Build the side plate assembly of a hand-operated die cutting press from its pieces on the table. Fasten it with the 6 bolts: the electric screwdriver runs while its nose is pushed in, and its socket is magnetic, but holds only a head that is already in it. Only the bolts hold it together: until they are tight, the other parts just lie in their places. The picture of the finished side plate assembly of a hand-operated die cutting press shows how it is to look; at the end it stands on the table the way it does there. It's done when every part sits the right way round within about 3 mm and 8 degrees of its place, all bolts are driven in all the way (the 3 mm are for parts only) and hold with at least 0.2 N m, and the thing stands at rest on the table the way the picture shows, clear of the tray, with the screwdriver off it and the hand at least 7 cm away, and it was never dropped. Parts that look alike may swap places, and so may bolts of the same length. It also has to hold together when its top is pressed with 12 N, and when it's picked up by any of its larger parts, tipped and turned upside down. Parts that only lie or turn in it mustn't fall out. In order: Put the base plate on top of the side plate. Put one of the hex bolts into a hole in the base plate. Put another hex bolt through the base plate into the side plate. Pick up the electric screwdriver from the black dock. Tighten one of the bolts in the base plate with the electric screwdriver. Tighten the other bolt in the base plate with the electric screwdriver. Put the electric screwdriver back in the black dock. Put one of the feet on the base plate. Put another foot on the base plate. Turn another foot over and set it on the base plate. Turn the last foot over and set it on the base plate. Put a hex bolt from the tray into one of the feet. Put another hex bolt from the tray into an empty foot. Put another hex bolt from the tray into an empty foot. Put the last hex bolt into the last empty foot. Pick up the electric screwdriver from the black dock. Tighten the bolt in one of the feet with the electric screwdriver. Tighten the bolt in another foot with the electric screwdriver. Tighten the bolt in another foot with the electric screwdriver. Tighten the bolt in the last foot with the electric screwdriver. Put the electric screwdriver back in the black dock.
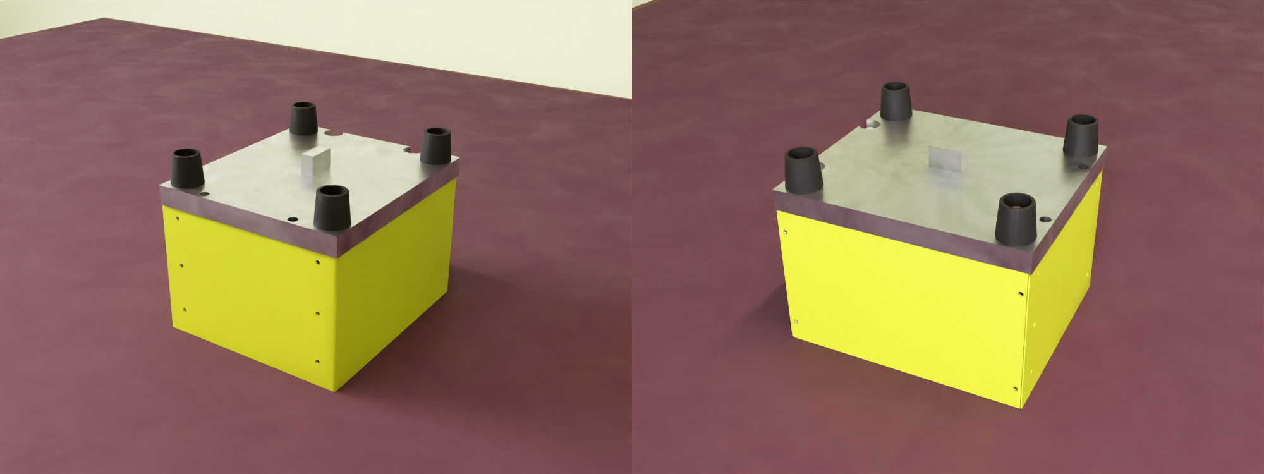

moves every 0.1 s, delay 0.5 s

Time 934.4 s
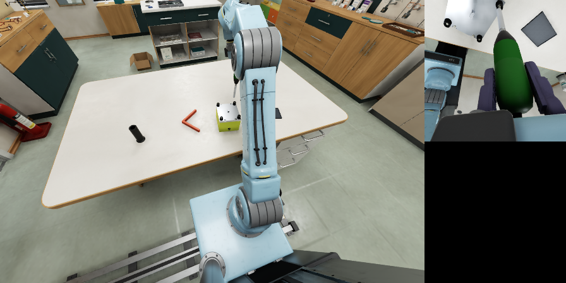C555 R528586412521596485559500581036e524537339

R455499485500481500500
R456500484500481500500
R457500484500482500500
R457499484500482500500
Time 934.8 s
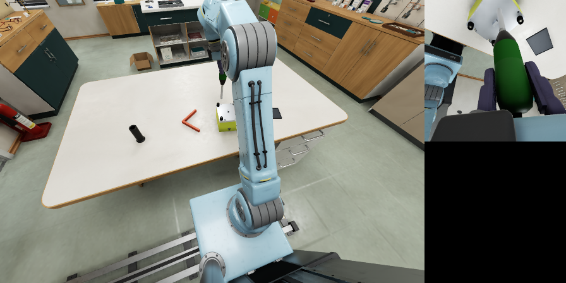C555 R509585405524596489541500591036e518533333

R456499483500481500500
R456500483501481500500
R457500485501481501500
R458501486500482501500
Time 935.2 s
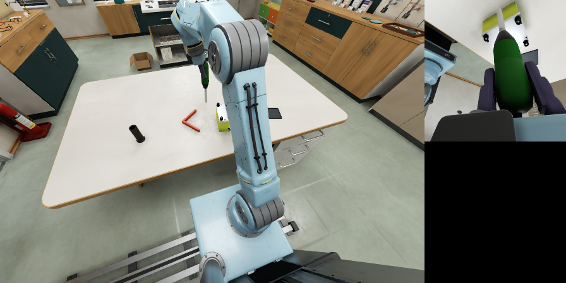C555 R490585398526596496514500599036e512531327

R458501486500482500500
R456501485500481500500
R457501485500481500500
R457501485500481500500
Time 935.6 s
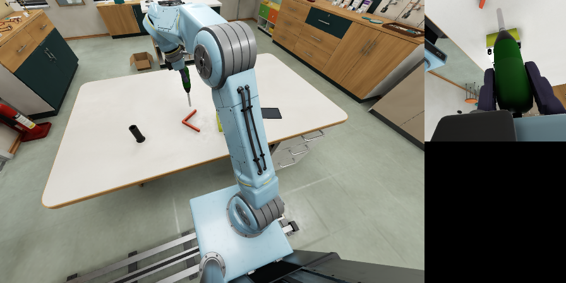C555 R470586391526596504485500599036e505531324

R457501484500481500500
R457500484500482500500
R457500485500482501500
R456500485500481501500
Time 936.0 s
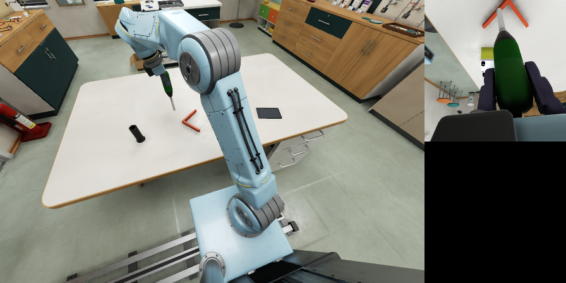C555 R451586385524596511458500591036e498533322

R456499484501482500500
R454499483501483500500
R457503485500487500500
R465508488500492500500
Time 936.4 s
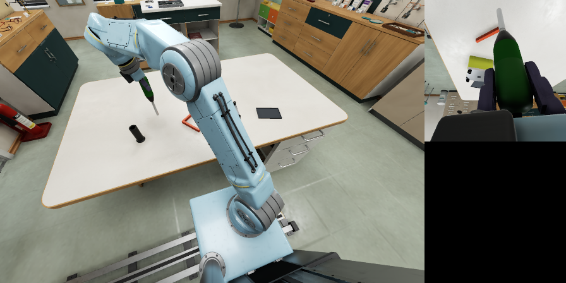C555 R432587378520596517434501575036e489537321

R475513492
R487515495500499501500
R496510499
R500503500
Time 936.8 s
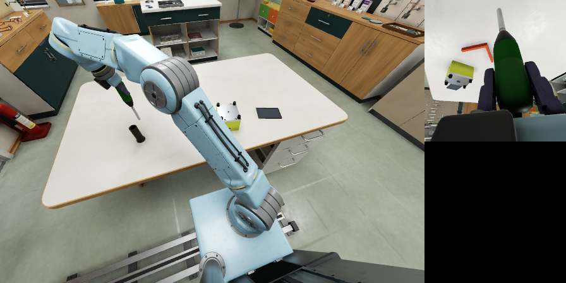C555 R413587371515596522416500555036e478544320

R500500499500500500500
hold
hold
hold
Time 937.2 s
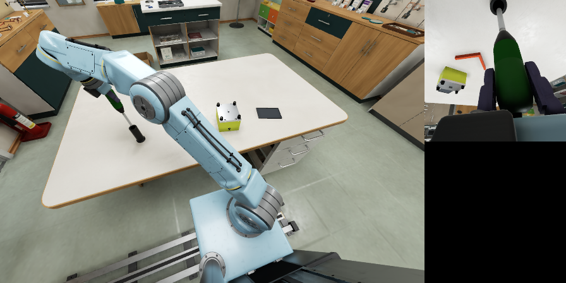C555 R403593368513596523414500550036e469552319

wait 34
R500502500
R500507500
R500512500
R500516500
R500523500
R499529500
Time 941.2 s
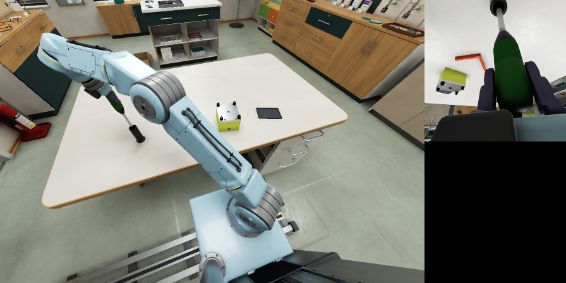C555 R403594367513596523414500550036e469552319

R499531500e502504508
R500530500
R501527500
R500522499
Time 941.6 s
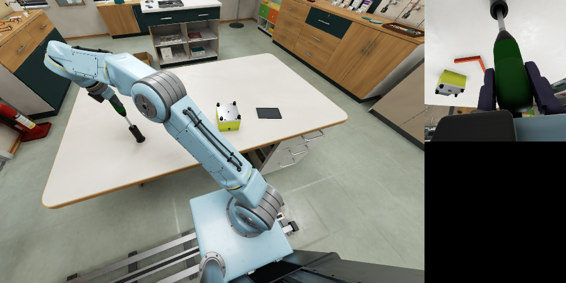C555 R403599368513596523414500550036e470552320

R500516500
R500511500
R501506499
R500503500
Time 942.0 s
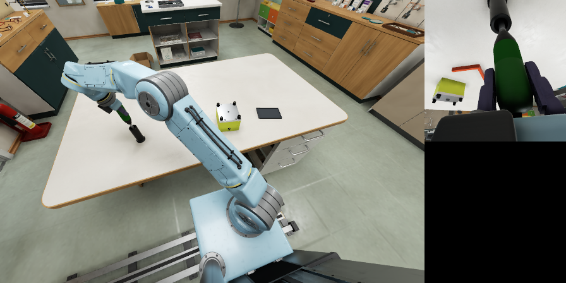C555 R403613368513596523414500550036e470553323

hold
hold
hold
hold
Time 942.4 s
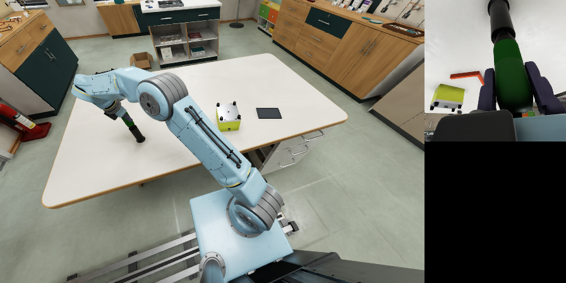C555 R403621368514596523414500550036e470555324

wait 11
R500503501500500500514
R500503501500500500510
hold
hold
R501499499
R502497498
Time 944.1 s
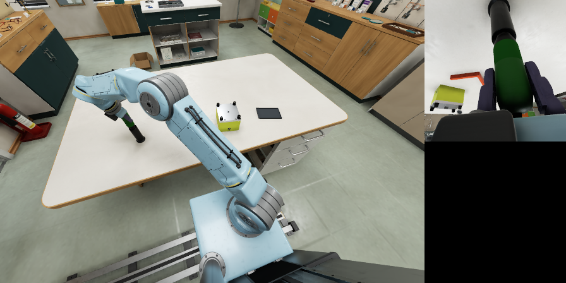C555 R403621367513596523414500550036e470555325

R502492498
R502484498
R501475500
R500468501
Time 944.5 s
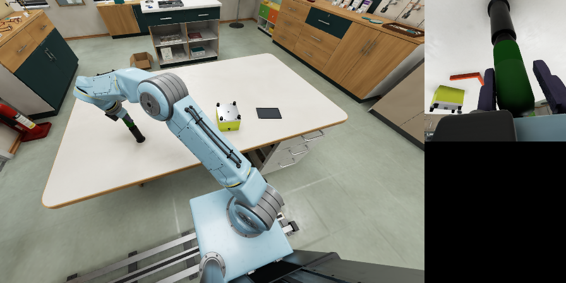C555 R403622368513596523414500550047e470555325

R499467501
R499469500
R499476500
R500484500
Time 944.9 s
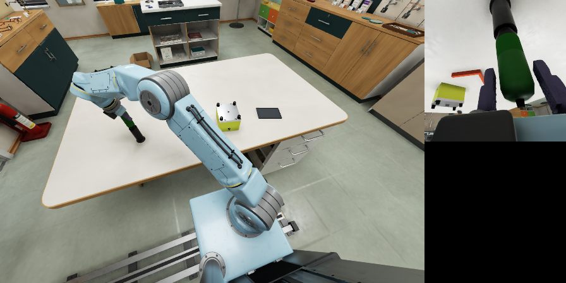C555 R404617367513596523414500550047e471553324

R501491500
hold
hold
hold
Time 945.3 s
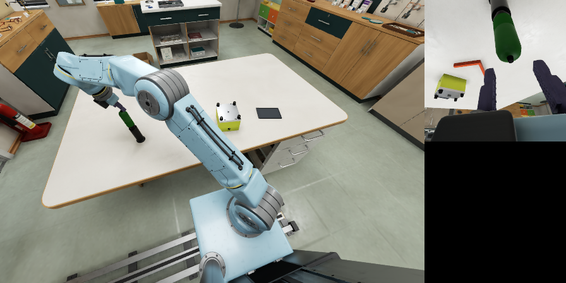C555 R404603367513597523414500550047e471551321

R500500500
hold
hold
hold
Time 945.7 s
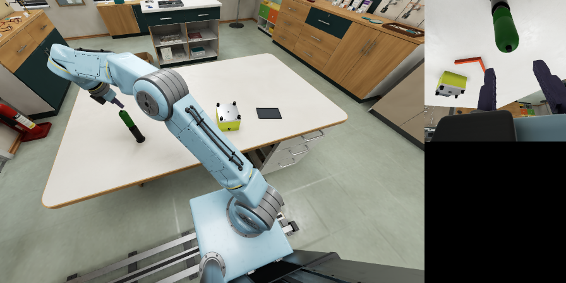C555 R404600367513596523414500550047e471551320

hold
hold
hold
hold
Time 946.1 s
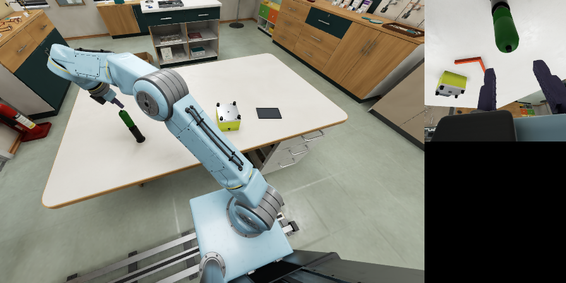C555 R404600367513596523414500550047e471551320

hold
hold
hold
hold
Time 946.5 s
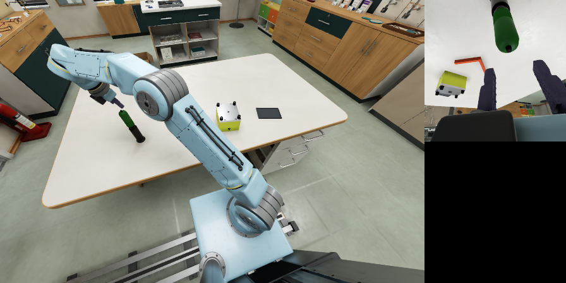C555 R404600367513596523414500550047e471551320

done
